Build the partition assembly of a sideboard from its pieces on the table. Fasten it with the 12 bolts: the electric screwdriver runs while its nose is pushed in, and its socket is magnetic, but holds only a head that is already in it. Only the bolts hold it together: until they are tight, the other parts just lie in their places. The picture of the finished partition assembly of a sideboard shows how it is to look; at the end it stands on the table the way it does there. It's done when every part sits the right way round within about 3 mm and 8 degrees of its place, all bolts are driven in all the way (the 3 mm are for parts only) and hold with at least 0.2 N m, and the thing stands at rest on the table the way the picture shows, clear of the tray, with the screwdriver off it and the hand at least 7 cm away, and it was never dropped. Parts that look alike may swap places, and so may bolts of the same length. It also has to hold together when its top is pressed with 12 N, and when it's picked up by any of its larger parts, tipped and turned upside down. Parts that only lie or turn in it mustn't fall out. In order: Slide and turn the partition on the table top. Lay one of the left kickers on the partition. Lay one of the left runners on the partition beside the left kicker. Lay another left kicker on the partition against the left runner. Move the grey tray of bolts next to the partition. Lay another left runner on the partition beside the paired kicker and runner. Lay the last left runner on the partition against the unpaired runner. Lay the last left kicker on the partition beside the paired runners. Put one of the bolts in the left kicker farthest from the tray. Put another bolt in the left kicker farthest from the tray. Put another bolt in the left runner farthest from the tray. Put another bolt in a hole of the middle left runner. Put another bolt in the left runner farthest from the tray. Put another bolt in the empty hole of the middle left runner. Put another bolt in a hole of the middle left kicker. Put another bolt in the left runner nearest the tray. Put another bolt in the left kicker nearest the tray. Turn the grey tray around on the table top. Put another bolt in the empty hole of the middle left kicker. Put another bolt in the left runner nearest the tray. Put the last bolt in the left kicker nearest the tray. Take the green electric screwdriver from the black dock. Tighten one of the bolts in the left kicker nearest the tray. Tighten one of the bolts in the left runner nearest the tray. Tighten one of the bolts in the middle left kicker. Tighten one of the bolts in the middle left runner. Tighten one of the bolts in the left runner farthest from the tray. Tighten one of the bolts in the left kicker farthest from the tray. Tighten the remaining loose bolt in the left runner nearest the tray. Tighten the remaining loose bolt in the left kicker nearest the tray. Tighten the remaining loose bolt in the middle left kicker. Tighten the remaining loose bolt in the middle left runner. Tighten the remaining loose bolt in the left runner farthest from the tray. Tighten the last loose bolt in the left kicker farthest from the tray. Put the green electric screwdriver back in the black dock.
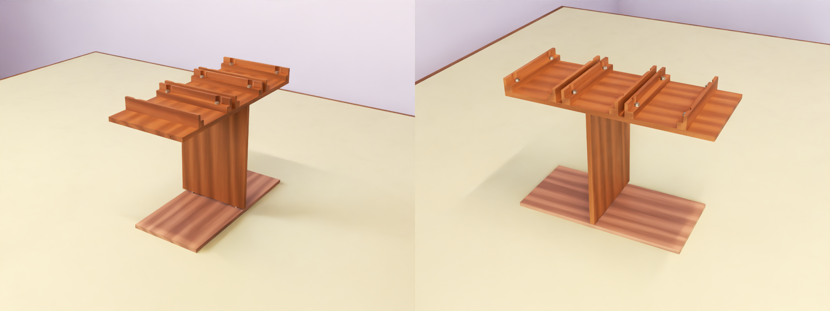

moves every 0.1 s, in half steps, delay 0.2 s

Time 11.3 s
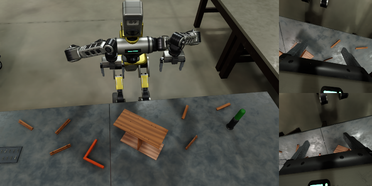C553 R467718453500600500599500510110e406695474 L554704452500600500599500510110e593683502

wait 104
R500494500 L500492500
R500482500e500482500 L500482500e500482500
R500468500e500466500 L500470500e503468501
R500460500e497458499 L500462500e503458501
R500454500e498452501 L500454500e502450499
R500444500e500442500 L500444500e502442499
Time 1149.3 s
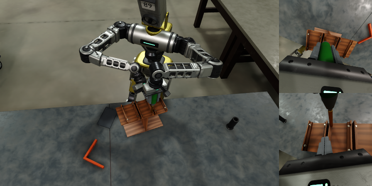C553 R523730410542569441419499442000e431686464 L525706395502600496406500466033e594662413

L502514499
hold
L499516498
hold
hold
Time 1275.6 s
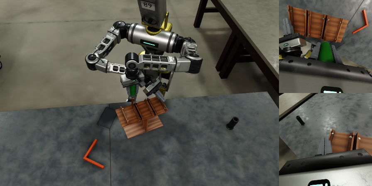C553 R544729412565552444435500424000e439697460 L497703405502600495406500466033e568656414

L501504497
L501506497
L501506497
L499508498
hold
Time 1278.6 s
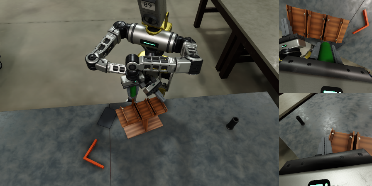C553 R544729412565552444435500424000e439697460 L498705405501600495406499466033e569657413

hold
hold
hold
hold
hold
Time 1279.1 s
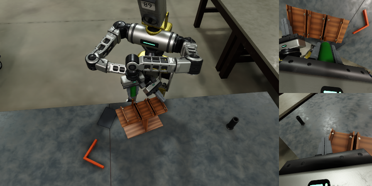C553 R544729412565552444435500424000e439697460 L498705405501600495406500466033e568657413

hold
hold
hold
hold
hold
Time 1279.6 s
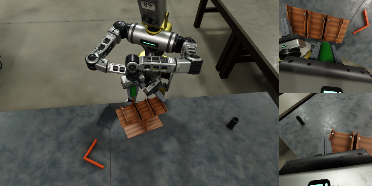C553 R544729412565552444435500424000e439697460 L498705405501600495406500466033e568658413

hold
hold
hold
hold
hold
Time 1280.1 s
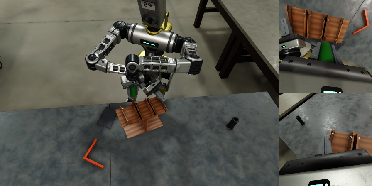C553 R544729412565552444435500424000e439697460 L498705405501600495406500466033e568658413

hold
hold
L499508498
hold
L499510498
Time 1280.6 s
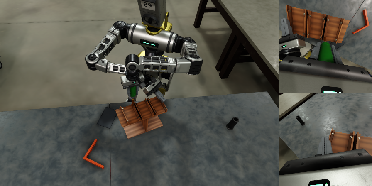C553 R544729412565552444435500424000e439697460 L498705405501600495406500466033e568658413

hold
hold
hold
L499510498
hold
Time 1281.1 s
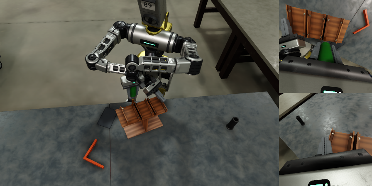C553 R544729412565552444435500424000e439697460 L498705405502600495406500466033e568658413

hold
L499510498
hold
hold
L499510498
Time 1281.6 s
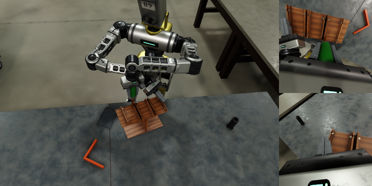C553 R544729412565552444435500424000e439697460 L498706405502600495406500466033e568658413

hold
hold
hold
hold
L500510500
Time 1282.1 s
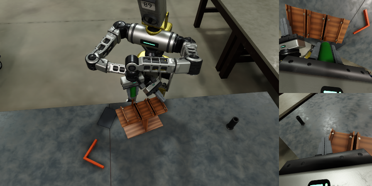C553 R544729412565552444435500424000e439697460 L498706405502600495406500466033e568658413

hold
hold
hold
L500510500
hold
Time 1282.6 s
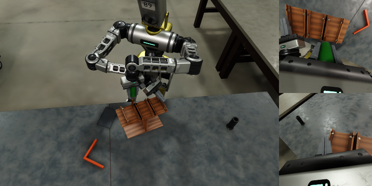C553 R544729412565552444435500424000e439697460 L498706405502600495406500465033e568658413

hold
L499510498
hold
hold
hold
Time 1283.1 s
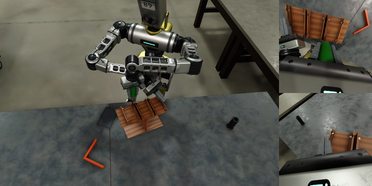C553 R544729412565552444435500424000e439697460 L498706405502600495406500466033e568658413

hold
hold
hold
L499512498
hold
L500512500
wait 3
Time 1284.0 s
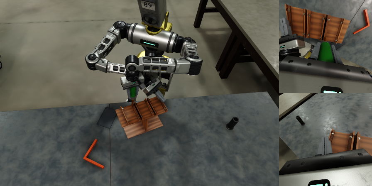C553 R544729412565552444435500424000e439697460 L498706405502600495406500466033e568658413

hold
hold
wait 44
L499506498
L499496498
L499480498
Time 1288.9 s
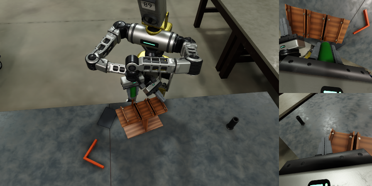C553 R544729412565552444435500424000e439697460 L498706405502600495406500466033e568658413

L498464496
L490448493
L481456491
L462472485
L444490475
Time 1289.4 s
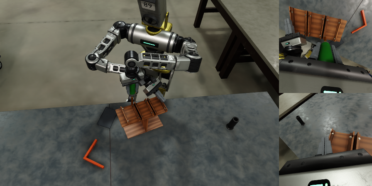C553 R544729412565552444435500424000e439697460 L496698404502600496406500466033e567655415

L442500476497500499500
L457502483
L477500489
L493500494
L499500498
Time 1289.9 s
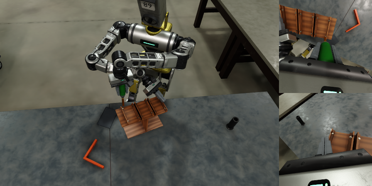C553 R544729412565552444435500424000e439697460 L484696399502600495406500466033e552655419

hold
hold
hold
hold
hold
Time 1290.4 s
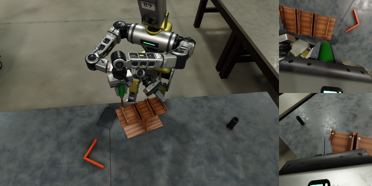C553 R544729412565552444435500424000e439697460 L483696399502600494406500466033e551655420

hold
hold
hold
hold
hold
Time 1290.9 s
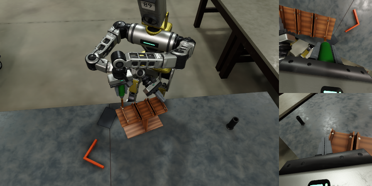C553 R544729412565552444435500424000e439697460 L483696399502600494406500466033e551655420

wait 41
L500502500
L500508500
L502514499
L502518499
L500516500
L500512500
L500506500
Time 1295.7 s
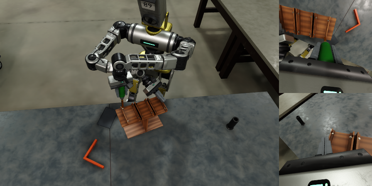C553 R544729412565552444435500424000e439697460 L484699399502600494406500466033e551656419

L502504499
L502504499
L500504500
L499502498
L499502498
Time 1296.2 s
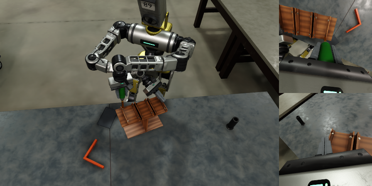C553 R544729412565552444435500424000e439697460 L484701399502600494406500466033e552657418

hold
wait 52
L502500499
L501500502
L501500502
hold
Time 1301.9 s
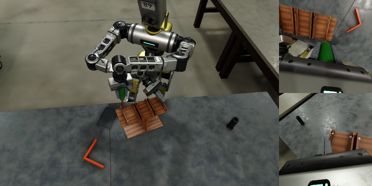C553 R544729412565552444435500424000e439697460 L484702399502600494406500466033e552658418

hold
L500500500
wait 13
L499498498
hold
L499498498
hold
hold
hold
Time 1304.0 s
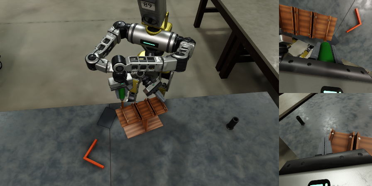C553 R544729412565552444435500424000e439697460 L483702400502600494406500466033e552658418

hold
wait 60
L499500498
L501502497
L502504499
L502506499
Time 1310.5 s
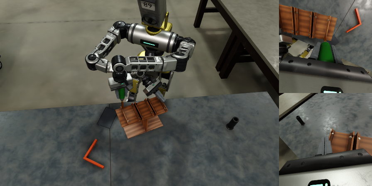C553 R544729412565552444435500424000e439697460 L483702399502600494406500466033e552658418

hold
L501504497
L499504498
L499506498
hold
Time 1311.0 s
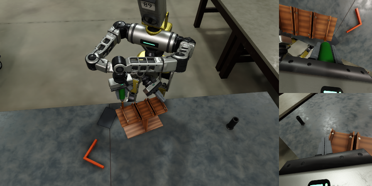C553 R544729412565552444435500424000e439697460 L484703399502600495406500466033e552658418

L500508500
hold
hold
hold
L501508497
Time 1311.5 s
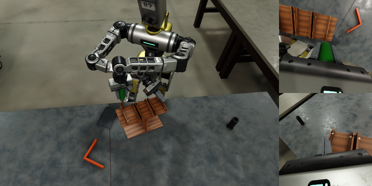C553 R544729412565552444435500424000e439697460 L484704399502600494406500466033e552658418

hold
hold
L502508499
hold
L501506497
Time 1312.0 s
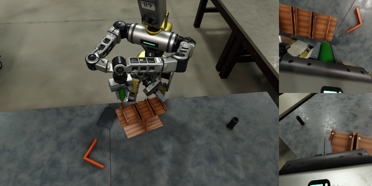C553 R544729412565552444435500424000e439697460 L484704399502600495406500466033e552659418

hold
L499508498
hold
hold
hold
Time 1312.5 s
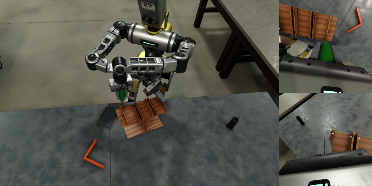C553 R544729412565552444435500424000e439697460 L484704400502600495406500466033e552659417

L499508498
hold
L502510499
hold
hold
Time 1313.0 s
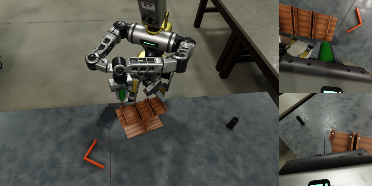C553 R544729412565552444435500424000e439697460 L483705400502600494406500466033e552659418

hold
L499508498
hold
hold
hold
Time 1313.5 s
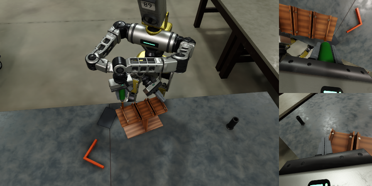C553 R544729412565552444435500424000e439697460 L484705400502600494406500466033e553659417

hold
hold
hold
hold
hold
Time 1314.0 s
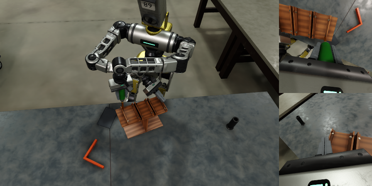C553 R544729412565552444435500424000e439697460 L484705400502600495406500466033e552659417

hold
hold
hold
hold
hold
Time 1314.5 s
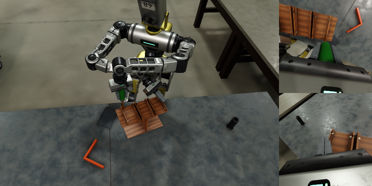C553 R544729412565552444435500424000e439697460 L484705400502600494406500466033e552659417

hold
hold
hold
hold
hold
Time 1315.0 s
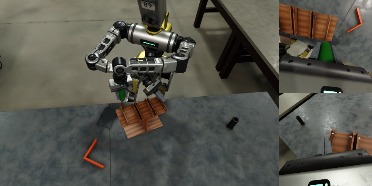C553 R544729412565552444435500424000e439697460 L484705400502600494406500466033e552659417

hold
L501508497
hold
L499510498
hold
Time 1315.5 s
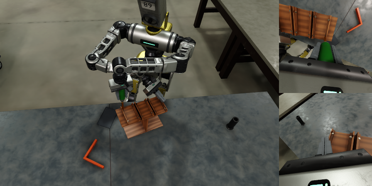C553 R544729412565552444435500424000e439697460 L484705400502600495406500466033e552659417

hold
hold
hold
L499510498
hold
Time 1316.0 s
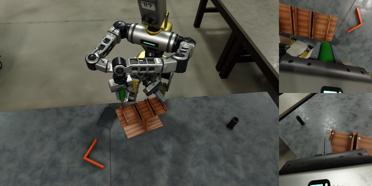C553 R544729412565552444435500424000e439697460 L484705400502600494406500466033e552659417

hold
L500508496
L500510496
hold
L499510498
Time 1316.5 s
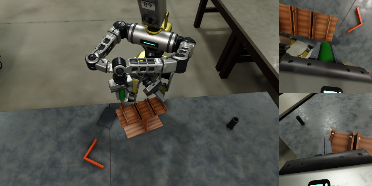C553 R544729412565552444435500424000e439697460 L483705400502600495406500466033e552659417

hold
L499510498
L499510498
hold
L499510498
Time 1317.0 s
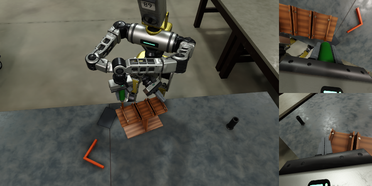C553 R544729412565552444435500424000e439697460 L483706400502600495406500466033e552660417

hold
L499512498
hold
hold
hold
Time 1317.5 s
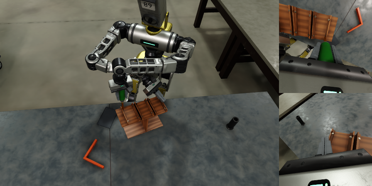C553 R544729412565552444435500424000e439697460 L483706400502600494406500466033e552660417

hold
hold
L501510497
hold
hold
